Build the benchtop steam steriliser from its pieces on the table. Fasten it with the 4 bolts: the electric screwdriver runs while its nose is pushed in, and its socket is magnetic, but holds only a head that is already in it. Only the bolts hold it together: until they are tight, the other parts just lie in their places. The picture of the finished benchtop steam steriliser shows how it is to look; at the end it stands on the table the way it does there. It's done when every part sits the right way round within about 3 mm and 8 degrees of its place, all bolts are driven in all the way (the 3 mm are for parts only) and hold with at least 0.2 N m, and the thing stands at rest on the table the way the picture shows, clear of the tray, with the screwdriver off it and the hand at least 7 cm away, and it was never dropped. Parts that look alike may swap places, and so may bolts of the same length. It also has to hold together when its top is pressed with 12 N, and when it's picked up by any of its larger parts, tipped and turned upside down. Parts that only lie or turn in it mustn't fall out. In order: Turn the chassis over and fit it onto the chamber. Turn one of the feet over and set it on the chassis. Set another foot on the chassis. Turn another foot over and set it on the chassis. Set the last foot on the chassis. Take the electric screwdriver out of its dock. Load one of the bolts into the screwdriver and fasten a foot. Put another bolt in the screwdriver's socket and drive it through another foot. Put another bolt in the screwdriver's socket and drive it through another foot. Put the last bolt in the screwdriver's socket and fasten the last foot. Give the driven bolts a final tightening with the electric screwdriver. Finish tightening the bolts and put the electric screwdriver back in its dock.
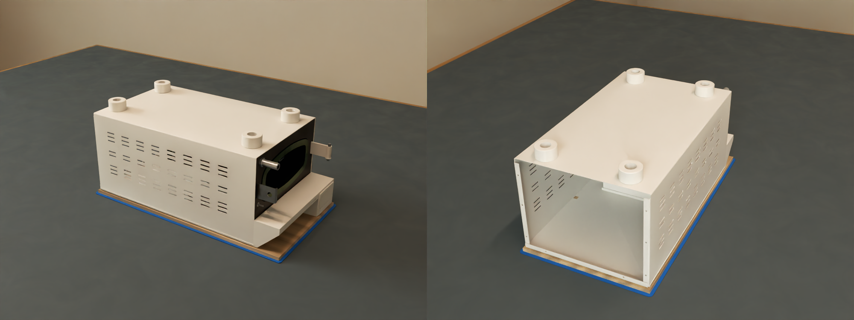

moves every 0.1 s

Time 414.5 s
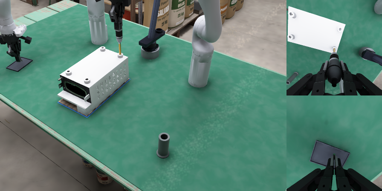C541 R338700546501600500498500400001e359564596 L469639517499600499530501595029e543537498

hold
hold
hold
hold
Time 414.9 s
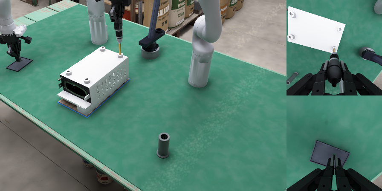C541 R338700546501600500498500400001e359564596 L469639517499600499530501595029e543537498

hold
hold
hold
hold
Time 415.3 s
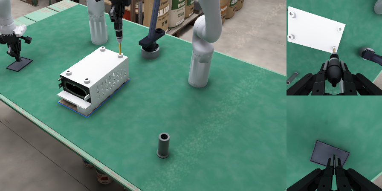C541 R338700546501600500498500400001e359564596 L469639517499600499530501595029e543537498

hold
hold
hold
hold
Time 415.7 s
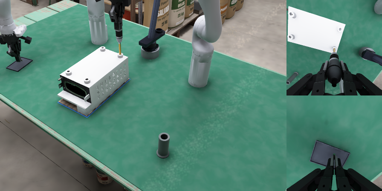C541 R338700546501600500498500400001e359564596 L469639517499600499530501595029e543537498

hold
hold
hold
hold
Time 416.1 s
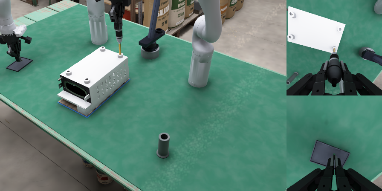C541 R338700546501600500498500400001e359564596 L469639517499600499530501595029e543537498

hold
hold
hold
hold
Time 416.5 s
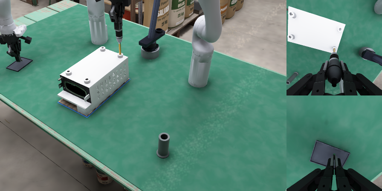C541 R338700546501600500498500400001e359564596 L469639517499600499530501595029e543537498

hold
hold
hold
hold
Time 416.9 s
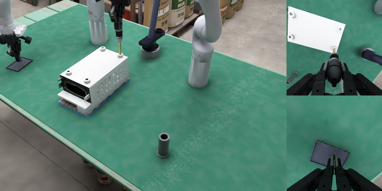C541 R338700546501600500498500400001e359564596 L469639517499600499530501595029e543537498

hold
hold
hold
hold
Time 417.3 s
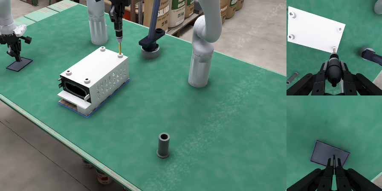C541 R338700546501600500498500400001e359564596 L469639517499600499530501595029e543537498

hold
hold
hold
hold
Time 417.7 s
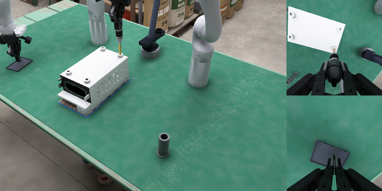C541 R338700546501600500498500400001e359564596 L469639517499600499530501595029e543537498

hold
hold
hold
hold
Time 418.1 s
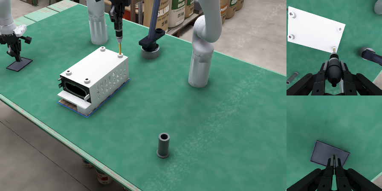C541 R338700546501600500498500400001e359564596 L469639517499600499530501595029e543537498

hold
hold
hold
hold
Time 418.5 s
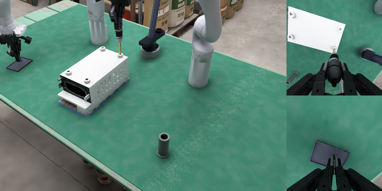C541 R338700546501600500498500400001e359564596 L469639517499600499530501595029e543537498

hold
R501498500 L500503500
R502492499498501498500 L501501500
R506483496496503495500 L501497500
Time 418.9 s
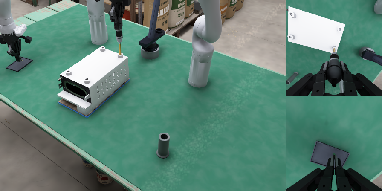C541 R339699546501600500498500400001e359564597 L469639517499600499530501595029e543537498

R512473494494505491500 L500491500
R521468490492506487500 L498484499
R529467489491508484500 L493474498
R538469485490508482500 L487470496
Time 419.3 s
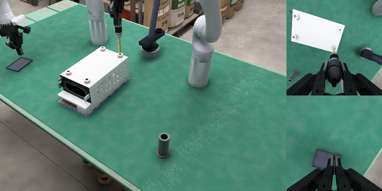C541 R347686542517598488487490401001e360561608 L468632516499600499530501596029e544537499

R543474483489508481500 L479469493
R547480482490508481500 L472469491
R549485481491508480500 L467472490
R550487479491508480500 L463476489
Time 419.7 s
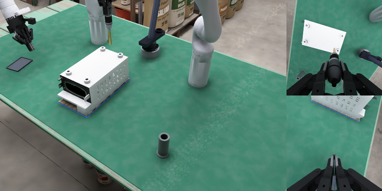C541 R367676534539587471472482406001e358563617 L458620513499600499530501595029e534539495

R549490479491508479500 L460480488
R551491478492507479500 L459484488
R552492479492507479500 L460489487
R553492480492506479500 L463494487
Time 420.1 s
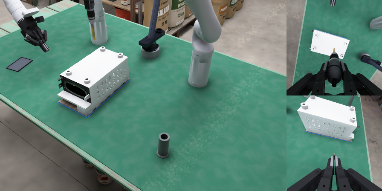C541 R388671525558569457457482412001e350572622 L441612508499600499530501595029e516547493

R551492481493506478500 L471500491
R551492481493505478500 L480503495
R552491480493505479500 L489503498
R552490480494504479500 L495501498
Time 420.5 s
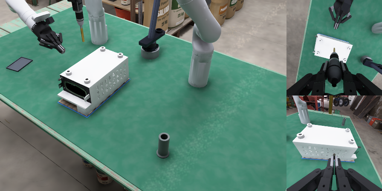C541 R406668517571548448447487416001e338590623 L432613505499600499530501595029e506553493

R550489481494503479500
R545490483495503480500
R537490486496503484500
R526492490497502488500 L500499500
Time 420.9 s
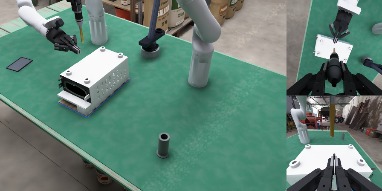C541 R427662509579521442441498419001e328616619 L431613505499600499530501595029e506553493

R515495495498501493500
R507498498
R503499499499500499500
hold
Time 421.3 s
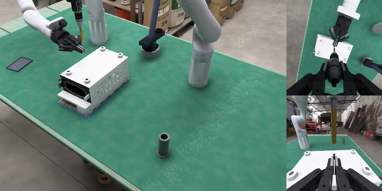C541 R431661508579515441440500420001e327624617 L431613505499600499530501595029e506553493

hold
hold
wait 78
L500502500
L499508500
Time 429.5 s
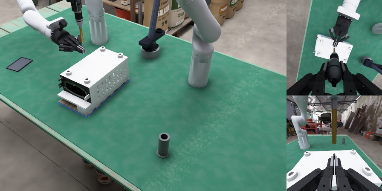C541 R431661507579514441440500420001e327625617 L431614505499600499530501595029e506553493

L499513500
L499515500
L500513500
L500509500
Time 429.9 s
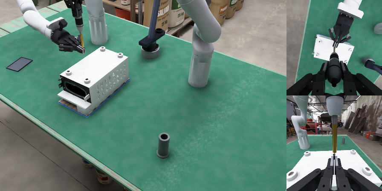C541 R431661507579514441440500420001e327625617 L431620505499600499530501595029e507553491

L500505500
L502502500
L501502501
L499501502
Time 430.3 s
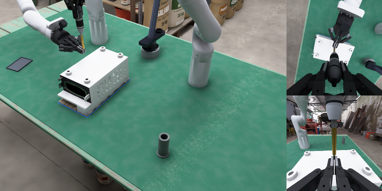C541 R431661507579515441440500420001e327625617 L431621505498600499530501595029e508552491

L498501501
L499501499
L500501498
L501501499
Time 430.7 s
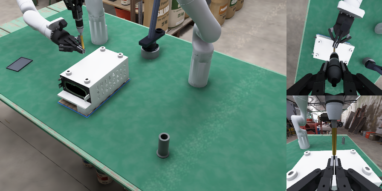C541 R431661507579515441440500420001e327625617 L431621505499600499530501595029e507553491

hold
L500503501
L499505500
L499508500
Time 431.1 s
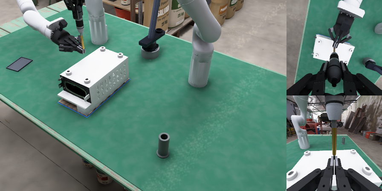C541 R431661507579515441440500420001e327625617 L431621505499600499530501595029e508552491

L500508500
L500508500
L500505500
L499502500
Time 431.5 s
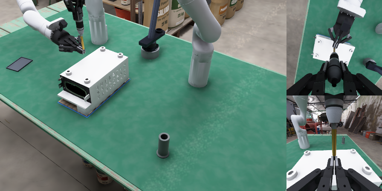C541 R431661507579515441440500420002e327624617 L431623505499600499530502595029e508552491

L500500501
L499498501
hold
L499500500
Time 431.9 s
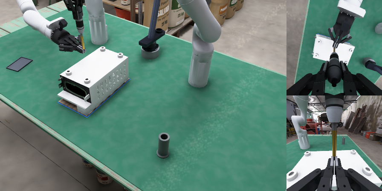C541 R431661508579515441440500420001e327624617 L431622505499600499530501595029e507553491

L500500500
hold
hold
hold
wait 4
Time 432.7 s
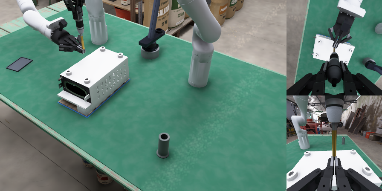C541 R431661507579514441440500420001e327625617 L431622505499600499530501595029e507552491

hold
hold
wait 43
R500500500500500499508
hold
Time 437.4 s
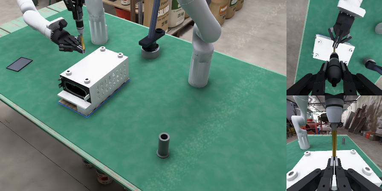C541 R431661508580514441440500420001e327625617 L431622505499600499530502595029e507552491

hold
hold
hold
R498500502500500501500
